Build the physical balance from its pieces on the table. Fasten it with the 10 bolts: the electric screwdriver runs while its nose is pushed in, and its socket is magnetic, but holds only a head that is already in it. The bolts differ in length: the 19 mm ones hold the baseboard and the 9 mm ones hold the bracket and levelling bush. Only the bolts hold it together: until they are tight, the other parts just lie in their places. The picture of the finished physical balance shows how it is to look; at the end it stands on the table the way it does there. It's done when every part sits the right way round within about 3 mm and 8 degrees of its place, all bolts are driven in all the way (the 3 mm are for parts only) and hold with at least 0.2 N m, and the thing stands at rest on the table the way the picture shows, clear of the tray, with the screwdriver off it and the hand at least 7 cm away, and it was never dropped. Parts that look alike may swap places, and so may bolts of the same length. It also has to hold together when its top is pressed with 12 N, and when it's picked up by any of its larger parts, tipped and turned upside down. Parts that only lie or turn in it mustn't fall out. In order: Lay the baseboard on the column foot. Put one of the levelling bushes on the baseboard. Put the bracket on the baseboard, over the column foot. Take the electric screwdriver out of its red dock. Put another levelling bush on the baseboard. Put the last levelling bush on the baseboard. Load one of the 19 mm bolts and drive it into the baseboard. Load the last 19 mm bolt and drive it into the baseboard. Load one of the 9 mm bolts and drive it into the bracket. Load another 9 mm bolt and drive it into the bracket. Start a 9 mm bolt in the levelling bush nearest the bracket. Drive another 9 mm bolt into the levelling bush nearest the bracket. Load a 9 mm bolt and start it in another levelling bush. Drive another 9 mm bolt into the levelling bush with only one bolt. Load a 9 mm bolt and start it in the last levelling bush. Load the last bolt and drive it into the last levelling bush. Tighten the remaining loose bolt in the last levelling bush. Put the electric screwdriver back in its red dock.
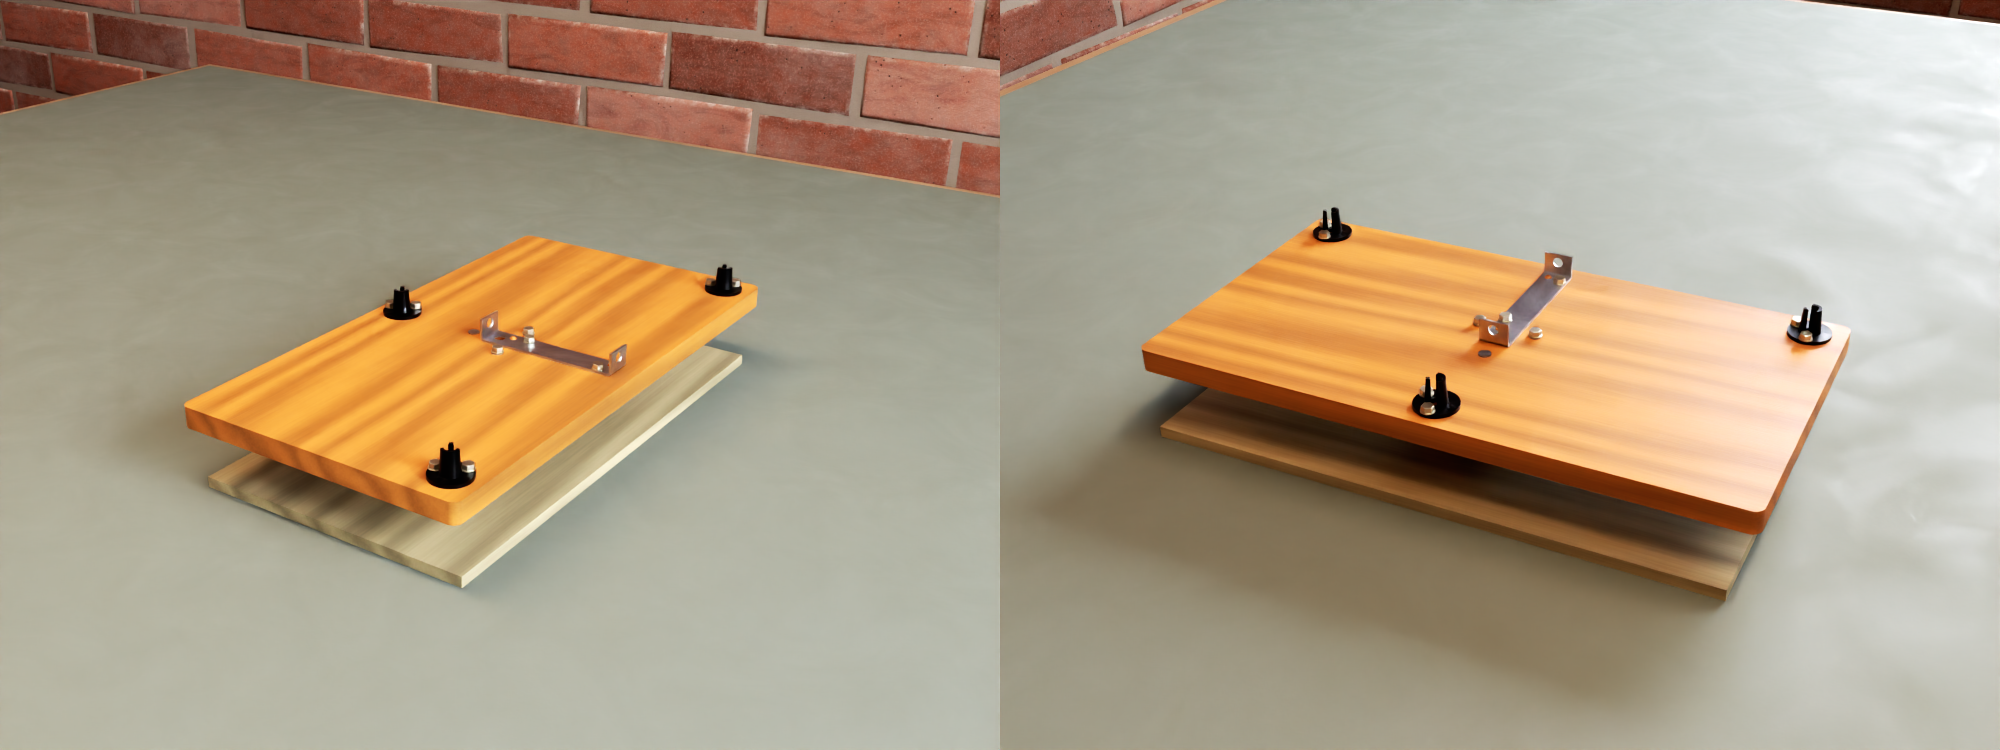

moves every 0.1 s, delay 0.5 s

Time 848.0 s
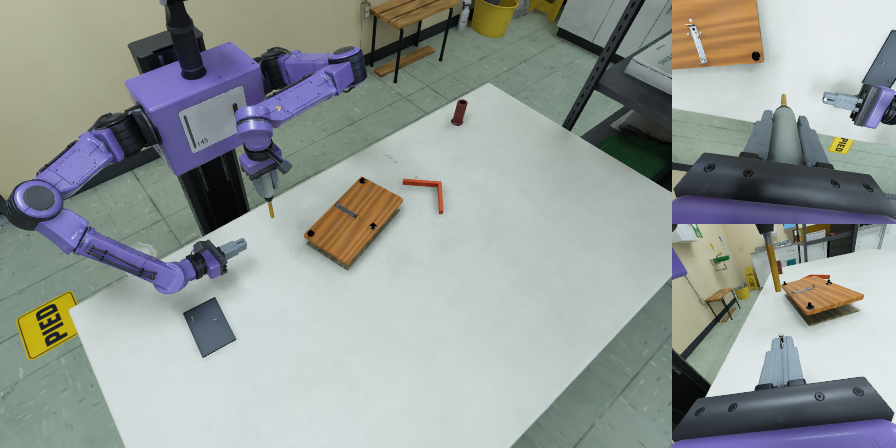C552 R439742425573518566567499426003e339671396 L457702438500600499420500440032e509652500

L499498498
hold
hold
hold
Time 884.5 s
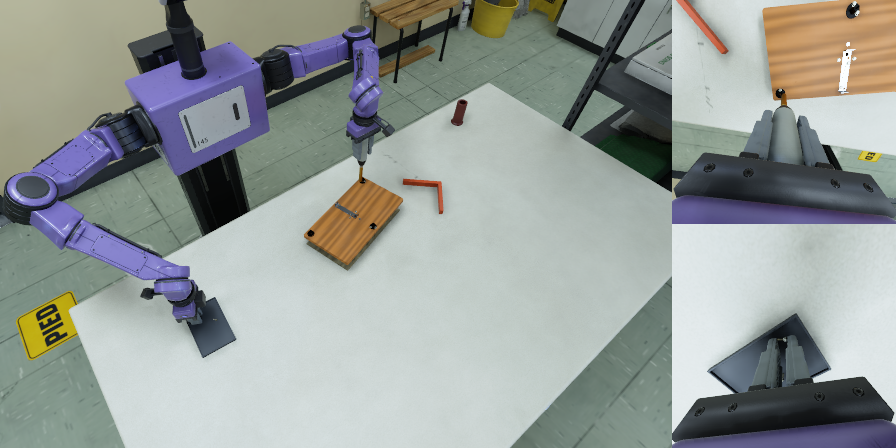C552 R408767374500600499483501598012e340665397 L525722495500600498420499440032e521677576

hold
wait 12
R500497500 L500501500
R500488500 L500503500
R505483503e496496502 L500504500
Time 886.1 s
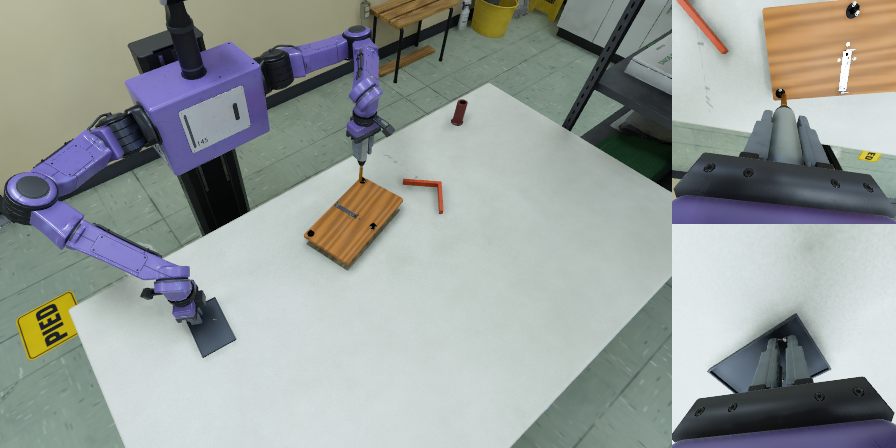C552 R408767374500600499483501598012e340665397 L525722495500600498420499440032e521677576

R519486512 L500505500
R533493521500500500500
R543498527
R547499530e541492495
R547499531
R542502528
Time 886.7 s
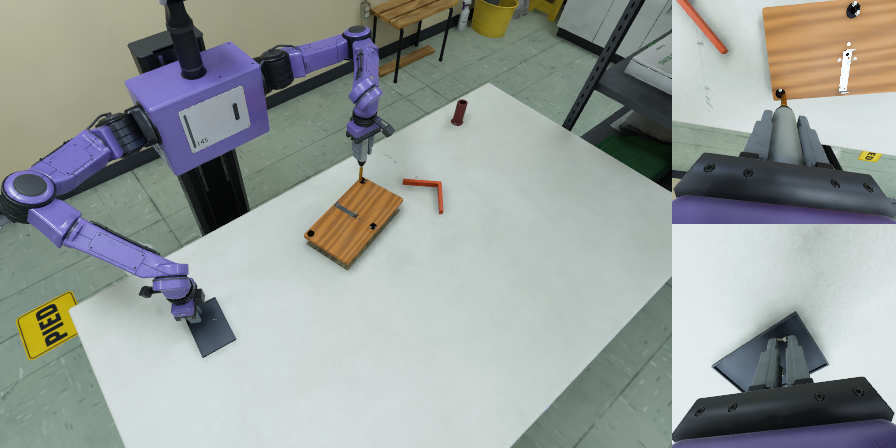C552 R409763374500600499483501598012e339664398 L525722495501600498420499440032e521677576

R532509521
R521515513e523508498 L500503500
R510515506
R503511502 L500502500
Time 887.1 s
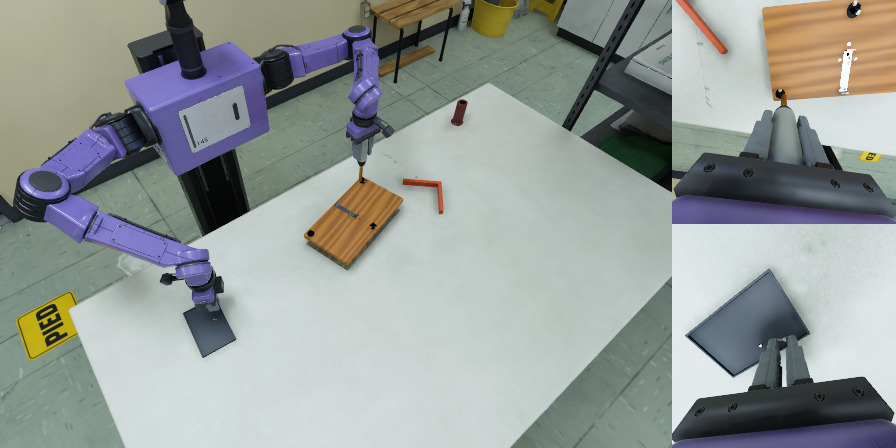C552 R424762384500600499483501598012e355660396 L525722495500600498420499440032e521677576

R500506500 L500500500
R500502500500500500515 L500498500
R500500500500500500507
hold
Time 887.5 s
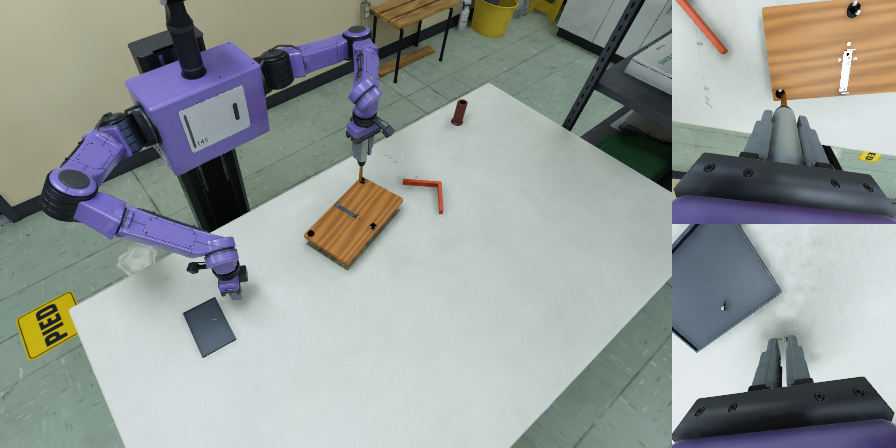C552 R435766391500600499483501598012e365661395 L525723495500600498420499440032e521677576

hold
hold
hold
R500498500500500500497
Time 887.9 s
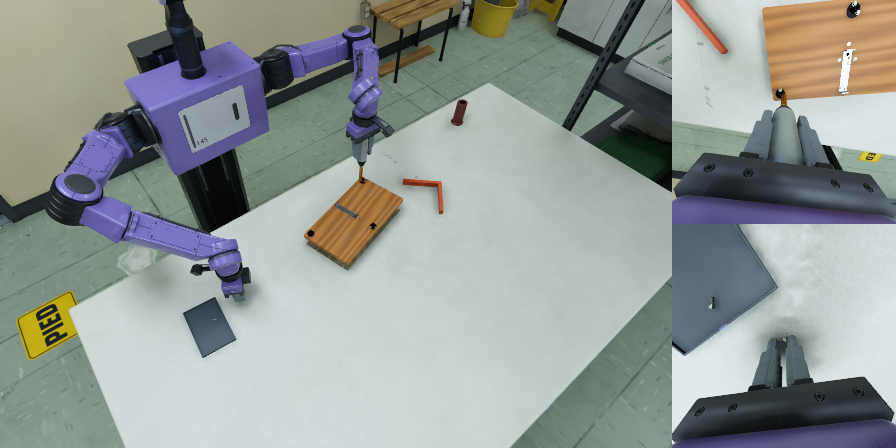C552 R435768391500600499483501599026e365662395 L525722495500600498420499440032e521677576

R499494499500501500496
R499491499500505500500
R499493499500513500497
R499496499500523500500
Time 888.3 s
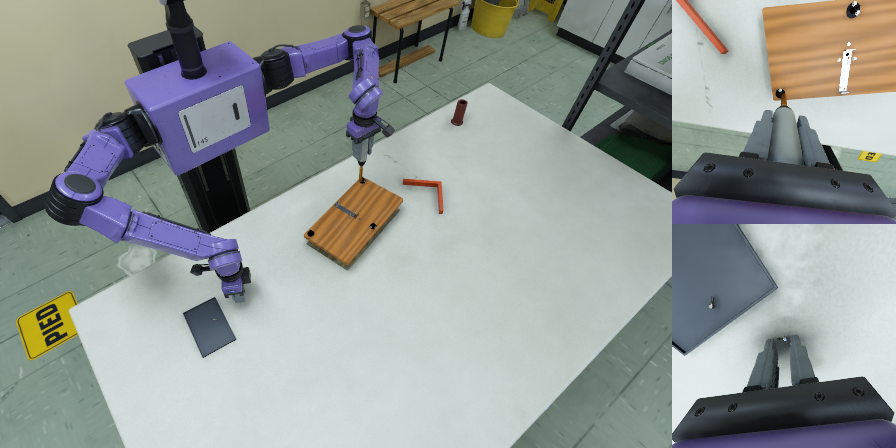C552 R435768391500600499483501598019e365662395 L525722495500600498420499440032e521677576

R498498498500532500500e503492502
R498498497500538500500
R498498497500541500500
R498498497500542500500e506489504
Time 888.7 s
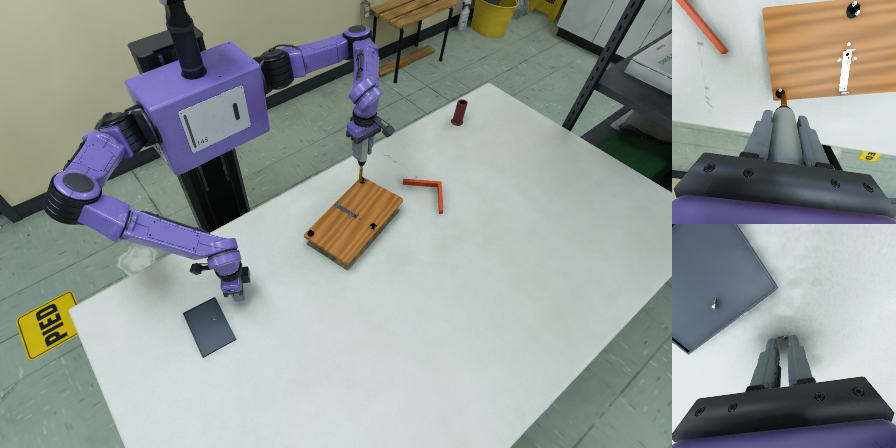C552 R435766391500600499485501599015e364661395 L525722495500600498420499440032e521677576

R498497496500542500500
R497498496500543500500
R497498496500543500500e507489506
R498498497500542500500
